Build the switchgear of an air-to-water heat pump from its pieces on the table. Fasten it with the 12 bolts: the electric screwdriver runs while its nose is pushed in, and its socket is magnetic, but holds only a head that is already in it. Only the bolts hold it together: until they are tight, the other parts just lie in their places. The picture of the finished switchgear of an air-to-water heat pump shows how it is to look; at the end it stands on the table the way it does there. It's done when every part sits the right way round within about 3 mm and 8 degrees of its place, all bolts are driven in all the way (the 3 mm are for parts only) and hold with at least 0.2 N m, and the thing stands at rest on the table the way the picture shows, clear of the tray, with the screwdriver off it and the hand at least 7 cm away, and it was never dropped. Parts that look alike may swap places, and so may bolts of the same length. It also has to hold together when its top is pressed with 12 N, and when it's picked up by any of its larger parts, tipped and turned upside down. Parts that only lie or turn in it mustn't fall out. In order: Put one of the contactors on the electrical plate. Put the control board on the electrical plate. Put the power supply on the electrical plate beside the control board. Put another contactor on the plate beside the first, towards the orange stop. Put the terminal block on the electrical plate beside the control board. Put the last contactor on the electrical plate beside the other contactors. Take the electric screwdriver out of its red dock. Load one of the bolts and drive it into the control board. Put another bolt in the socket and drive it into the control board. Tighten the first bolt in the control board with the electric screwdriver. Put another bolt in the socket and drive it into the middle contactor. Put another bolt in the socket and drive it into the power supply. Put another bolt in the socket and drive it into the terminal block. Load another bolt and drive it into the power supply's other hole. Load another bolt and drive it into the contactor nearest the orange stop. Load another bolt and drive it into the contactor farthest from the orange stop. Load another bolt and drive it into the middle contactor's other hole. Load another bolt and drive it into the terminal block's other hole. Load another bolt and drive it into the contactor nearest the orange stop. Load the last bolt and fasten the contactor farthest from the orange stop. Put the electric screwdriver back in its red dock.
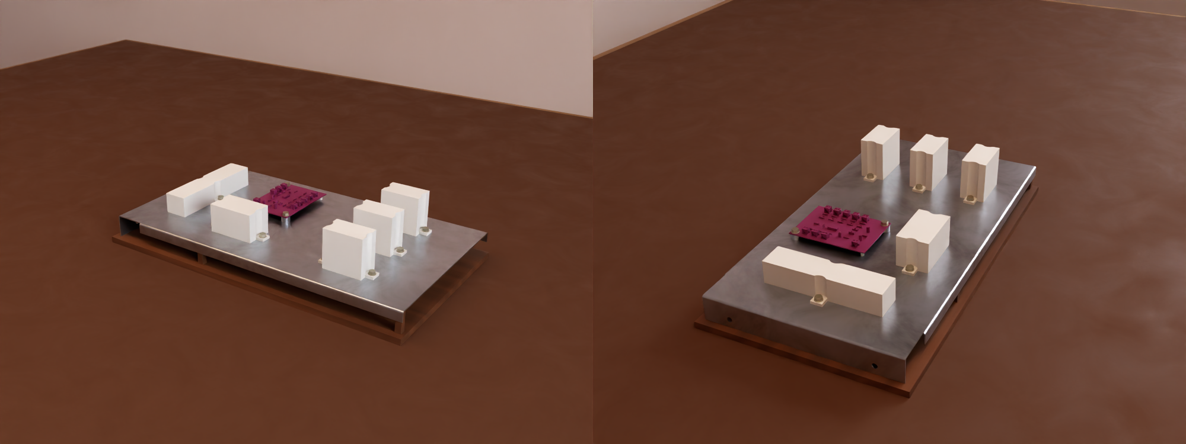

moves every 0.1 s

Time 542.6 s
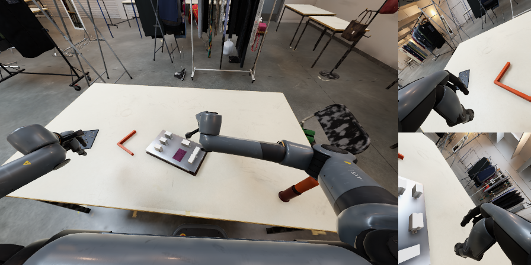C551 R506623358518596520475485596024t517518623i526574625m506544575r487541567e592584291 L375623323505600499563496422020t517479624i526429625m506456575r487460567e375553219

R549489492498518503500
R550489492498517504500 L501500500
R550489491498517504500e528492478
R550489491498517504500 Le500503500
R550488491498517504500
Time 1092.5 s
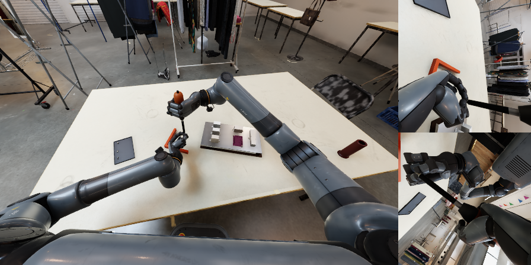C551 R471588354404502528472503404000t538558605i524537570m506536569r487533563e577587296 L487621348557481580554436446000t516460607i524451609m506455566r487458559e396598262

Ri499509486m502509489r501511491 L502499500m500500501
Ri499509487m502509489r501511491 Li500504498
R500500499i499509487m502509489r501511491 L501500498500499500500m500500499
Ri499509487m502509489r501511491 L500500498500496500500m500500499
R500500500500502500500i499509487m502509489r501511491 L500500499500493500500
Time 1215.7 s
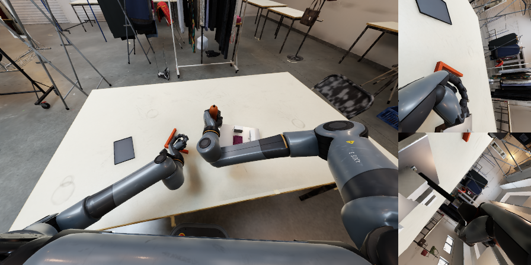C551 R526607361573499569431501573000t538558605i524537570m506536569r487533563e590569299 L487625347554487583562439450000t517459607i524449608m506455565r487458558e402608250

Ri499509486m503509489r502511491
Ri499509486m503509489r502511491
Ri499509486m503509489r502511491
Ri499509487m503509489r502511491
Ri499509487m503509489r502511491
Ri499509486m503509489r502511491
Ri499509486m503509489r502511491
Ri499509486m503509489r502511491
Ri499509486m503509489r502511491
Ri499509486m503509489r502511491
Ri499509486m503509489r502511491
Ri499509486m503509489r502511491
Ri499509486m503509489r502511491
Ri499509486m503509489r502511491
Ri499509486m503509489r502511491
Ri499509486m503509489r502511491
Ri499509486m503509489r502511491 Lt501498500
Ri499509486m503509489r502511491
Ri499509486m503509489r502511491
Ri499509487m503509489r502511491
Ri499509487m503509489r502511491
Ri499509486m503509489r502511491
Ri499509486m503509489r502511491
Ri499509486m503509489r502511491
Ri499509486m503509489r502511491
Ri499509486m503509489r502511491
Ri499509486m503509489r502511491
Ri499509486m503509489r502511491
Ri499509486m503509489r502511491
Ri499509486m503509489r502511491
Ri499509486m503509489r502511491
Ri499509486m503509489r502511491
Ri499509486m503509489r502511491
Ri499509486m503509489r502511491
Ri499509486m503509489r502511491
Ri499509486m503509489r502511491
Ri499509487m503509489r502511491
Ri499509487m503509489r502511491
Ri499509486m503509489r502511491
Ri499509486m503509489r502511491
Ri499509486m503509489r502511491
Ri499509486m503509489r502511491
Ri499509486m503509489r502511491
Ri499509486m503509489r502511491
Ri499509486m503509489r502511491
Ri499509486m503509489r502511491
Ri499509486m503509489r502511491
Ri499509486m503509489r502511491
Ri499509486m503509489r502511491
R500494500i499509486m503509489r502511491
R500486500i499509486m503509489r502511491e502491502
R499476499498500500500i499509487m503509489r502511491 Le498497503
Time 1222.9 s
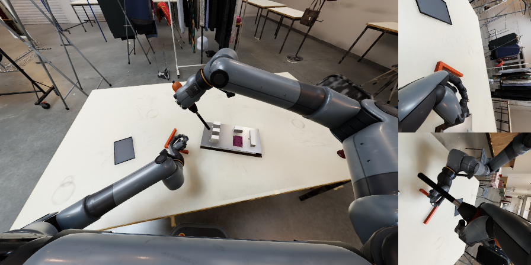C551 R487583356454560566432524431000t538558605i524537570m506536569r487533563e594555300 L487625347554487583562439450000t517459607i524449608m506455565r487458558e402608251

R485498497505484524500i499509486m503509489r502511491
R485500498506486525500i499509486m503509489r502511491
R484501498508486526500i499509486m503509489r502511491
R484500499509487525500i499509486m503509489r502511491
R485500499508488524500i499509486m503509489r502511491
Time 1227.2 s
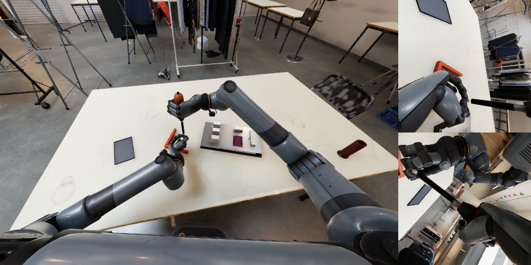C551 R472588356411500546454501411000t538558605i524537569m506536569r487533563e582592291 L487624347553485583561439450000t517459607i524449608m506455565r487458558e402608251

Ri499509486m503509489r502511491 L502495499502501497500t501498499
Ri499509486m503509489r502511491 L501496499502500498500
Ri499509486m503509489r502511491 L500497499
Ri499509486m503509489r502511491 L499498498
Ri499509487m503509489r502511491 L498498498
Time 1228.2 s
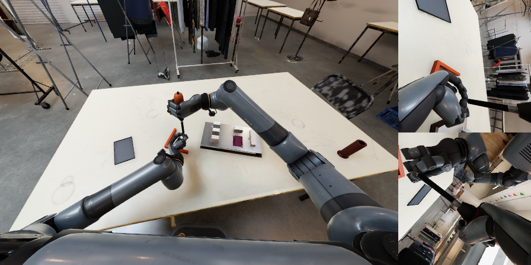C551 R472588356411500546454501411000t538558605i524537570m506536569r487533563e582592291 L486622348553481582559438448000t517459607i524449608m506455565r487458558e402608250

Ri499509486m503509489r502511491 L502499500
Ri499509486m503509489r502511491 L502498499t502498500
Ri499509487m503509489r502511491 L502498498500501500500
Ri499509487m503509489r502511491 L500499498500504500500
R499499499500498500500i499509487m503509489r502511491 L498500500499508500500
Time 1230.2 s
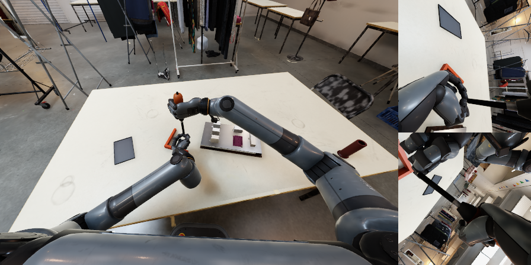C551 R475589359432501573427502432000t538558605i524537570m506536569r487533563e593588288 L487622348524487596574438473000t517459607i524448609m506455565r487458558e418617253

R500499498501497501500i499509486m503509489r502511491e499503499 L499498500501502499500
R495501496500486500500i499509487m503509489r502511491 L497499500500513500500
R493500495500480499500i499509487m503509489r502511491 L497498500500520500500
R493500493500477500500i499509486m503509489r502511491 L498498500500523500500
R494499493500476500500i499509486m503509489r502511491e474498515 L498498500500524500500e457468503
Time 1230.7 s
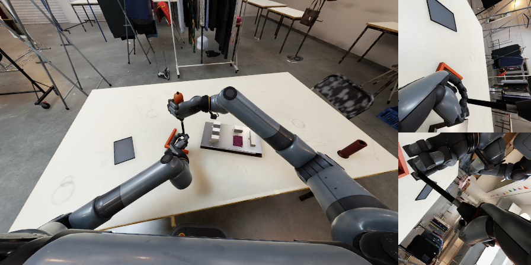C551 R473588356416500555445501416000t538558605i524537569m506536569r487533563e586592289 L487621347546487588565437457000t517458607i524448609m506455565r487458558e406611251

R496499493500477500500i499509487m503509489r502511491 L498498500500523500500
R496499493500479500500i499509487m503509489r502511491 L498498501500521500500
R497499495500487500500i499509487m503509489r502511491 L499499500500513500500
Ri499509487m503509489r502511491
Ri499509487m503509489r502511491 L501499499
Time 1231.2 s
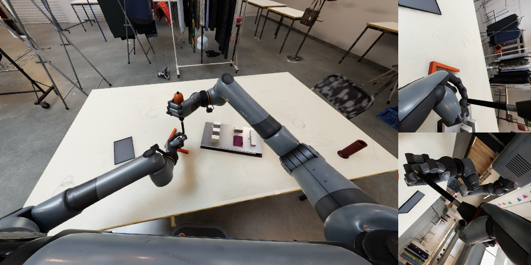C551 R471588353404500529471501404000t538558605i524537569m506536569r487533563e577589295 L486621346568487572550437441000t517458607i524448609m506455565r487458558e393599253

Ri499509487m503509489r502511491
Ri499509487m503509489r502511491
Ri499509486m503509489r502511491 Lt502498499
Ri499509486m503509489r502511491 Lt502499499m500501501
Ri499509487m503509489r502511491 L501501500i500503499m500501502r500500501
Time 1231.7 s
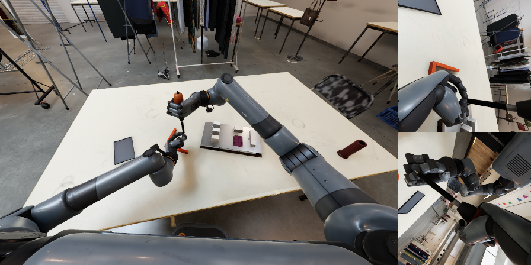C551 R471588354404500529471501404000t538558605i524537569m506536569r487533563e577589295 L486621346568487572550437441000t517459607i524448609m506455565r487458558e393598253

Ri499509487m503509489r502511491 L502503500500497500500r500500502
Ri499509486m503509489r502511491 L501505499500493500500t501499499i500502499m500500502
Ri499509487m503509489r502511491 L501506498500489500500t500499499i500501499m500500502r500501502
Ri499509487m503509489r502511491 L501507498500487500500m500500502
Ri499509487m503509489r502511491 L502506499500486500500m500500502r500501502
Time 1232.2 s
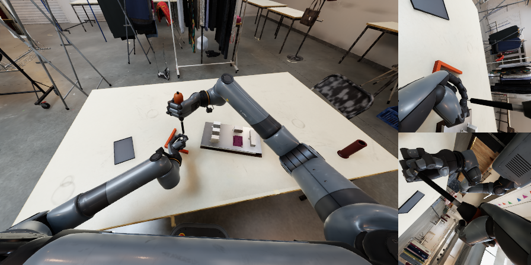C551 R471588354404500529471501404000t538558605i524537570m506536569r487533563e577589295 L487624347557487581558437448000t517459607i524449608m506456568r487459561e400606251

Ri499509486m503509489r502511491 L502507500500486500500t500499500
Ri499509486m503509489r502511491 L501505501500491500500m500500501r500500501
Ri499509486m503509489r502511491 Lm500500501
Ri499509487m503509489r502511491
Ri499509487m503509489r502511491 L500499499
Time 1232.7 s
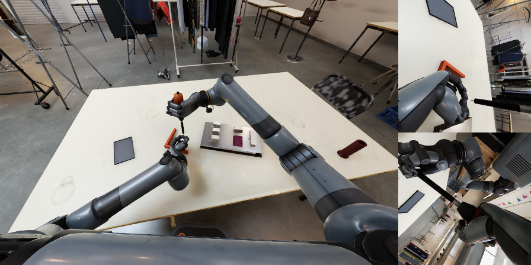C551 R471588354404499529471501404000t538558605i524537570m506536569r487533563e576589295 L487626347546487588565437456000t517459607i524449608m506456570r487459562e407611250

Ri499509486m503509489r502511491
Ri499509486m503509489r502511491
Ri499509486m503509489r502511491 Lr500500501
Ri499509487m503509489r502511491
Ri499509487m503509489r502511491
Ri499509487m503509489r502511491
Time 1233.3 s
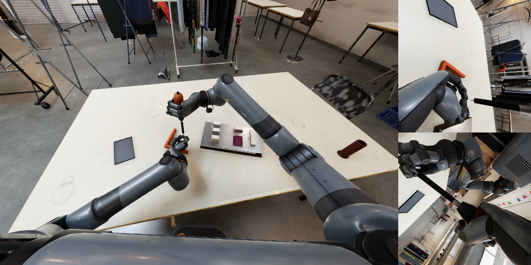C551 R471588354404499529471501404000t538558605i524537570m506536569r487533563e576589295 L487626347546487588564437456000t517459607i524449608m506456570r487459563e407611250

Ri499509486m503509489r502511491
Ri499509486m503509489r502511491
Ri499509487m503509489r502511491
Ri499509487m503509489r502511491
Ri499509486m503509489r502511491
Ri499509486m503509489r502511491
Ri499509487m503509489r502511491
Ri499509487m503509489r502511491
Ri499509487m503509489r502511491
Ri499509486m503509489r502511491
Ri499509486m503509489r502511491
Ri499509487m503509489r502511491
Ri499509487m503509489r502511491
Ri499509486m503509489r502511491
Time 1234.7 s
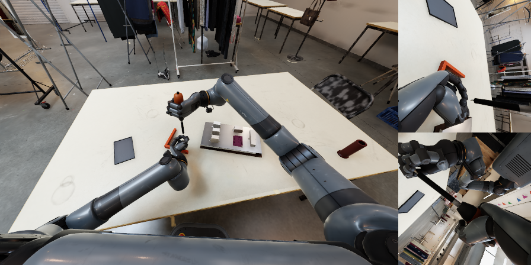C551 R471588354404499529471501404000t538558605i524537569m506536569r487533563e576589295 L487626347546487588564437456000t517459607i524449608m506456570r487459563e407611250

Ri499509486m503509489r502511491
Ri499509487m503509489r502511491
Ri499509487m503509489r502511491
Ri499509487m503509489r502511491
Ri499509486m503509489r502511491
Ri499509486m503509489r502511491
Ri499509486m503509489r502511491
Ri499509487m503509489r502511491
Ri499509487m503510489r502511491
Ri499509487m503509489r502511492
Ri499509486m503509489r502511492
Ri499509486m503509489r502511491
Ri499509486m503509489r502511491
Ri499509487m503509489r502511491
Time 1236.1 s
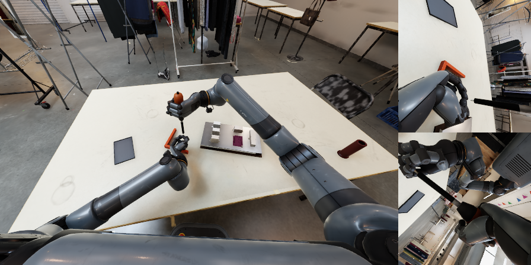C551 R471588354404499529471501404000t538558605i524537570m506536569r487533563e576589295 L487626347546487588564437456000t517459607i524449608m506456570r487459563e407611250

Ri499509487m503509489r502511491
Ri499509486m503509489r502511491
Ri499509486m503509489r502511491
Ri499509486m503509489r502511491
Ri499509487m503509489r502511491
Ri499509487m503509489r502511491
Ri499509486m503509489r502511491
Ri499509486m503509489r502511491
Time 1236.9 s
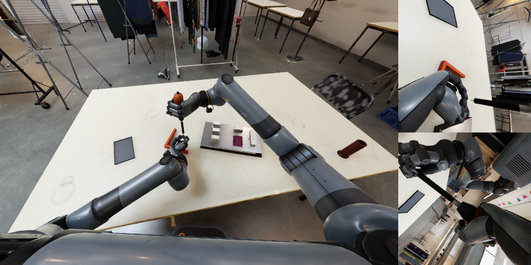C551 R471588354404499529471501404000t538558605i524537569m506536569r487533563e576589295 L487626347546487588564437456000t517459607i524449608m506456570r487459563e407611250

Ri499509487m503509489r502511491
Ri499509487m503509489r502511491
Ri499509486m503509489r502511491
Ri499509486m503509489r502511491
Ri499509487m503509489r502511491
R501496500i499509487m503509489r502511491 L499498501501500501500t500501500i500499500m500500501
R501491500499500498500i499509486m503509489r502511491 L498493502502501502500t500510503i501490502m500500502r500500501
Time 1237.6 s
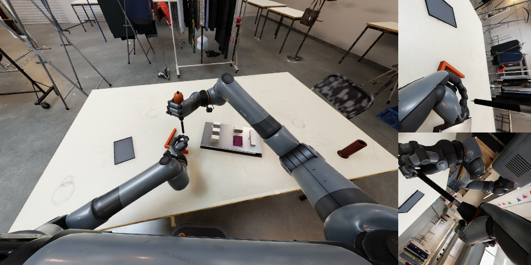C551 R471587354404499529471501404000t538558605i524537570m506536569r487533563e576589295 L487625348547486587565438456000t517459607i524448608m506456571r487459563e406611250

R504488501498502494500i499509486m503509489r502511491 L496486505504503503500t500520501i502479501m500500504r500500503
R509490504497506486500i499509487m503509489r502511491e520479506 L493478509506504505500t500520500i502477500
R515494506495510478500i499509487m503509489r502511491 L489471513508506508500t500514498r500500502e481482513
R519496508493513473500i499509486m503509489r502511491 L488463517510508510500t500509500m500500501
R519496509492515470500i499509486m503509489r502511491 L486457519511509511500t500504500
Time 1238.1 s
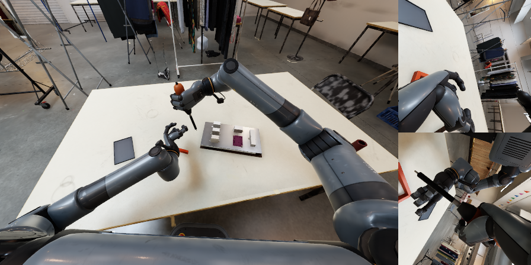C551 R479584357416534542457505410000t538558605i524537569m506536569r487533563e586576299 L482611354558482579567454441027t517483608i527423609m506456575r487459566e398604255

R518498508491515469500i499509486m503509489r502511491 L487455518512509513500
R518497509492516470500i499509487m503509489r502511491e505450510 L486453518513510515500
R520497510494518471500i499509487m503509489r502511491 L484452517514511517500
R521498510495521472500i499509486m503509489r502511491 L483453514515512520500
R520501509497523473500i499509486m503509489r502511491 L483453512516513523500
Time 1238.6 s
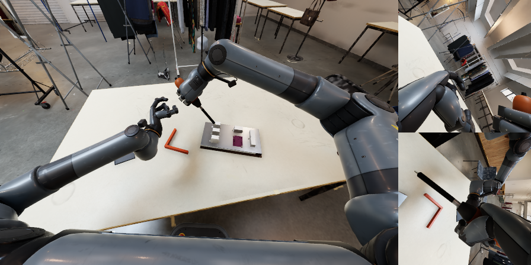C551 R492583361464574557436525427000t538558605i524537570m506536569r487533563e588552303 L474587362578486561561494421028t517484608i527423609m506456575r487459566e384583261

R520502509500525475500i499509486m503509489r502511491 L482454509516514526500
R520503510503527478500i499509486m503509489r502511491 L480460506516515529500
R520504510506528480500i499509486m503509489r502511491 L479467502516515530500
R520504510509528482500i499509486m503509489r502511491 L479475498515515531500
R519504510512528485500i499509486m503509489r502511491e490486502 L479484495513514530500
